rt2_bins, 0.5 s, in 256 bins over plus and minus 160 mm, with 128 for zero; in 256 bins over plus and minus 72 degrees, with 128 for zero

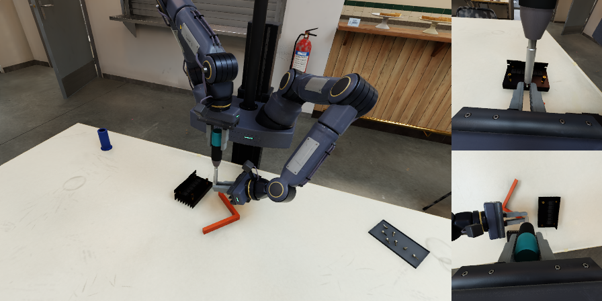R 457 21 1013, 0 0 -100, -10 -99 0, 33. L 458 33 844, -16 -90 -41, -98 18 0, 11. Base. Camera 1037 223 1420, -78 -24 -57, -33 94 6

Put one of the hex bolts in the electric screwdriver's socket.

0 136 79 132 127 128 123 200 128 118 129 132 128 128 230 128 128 128
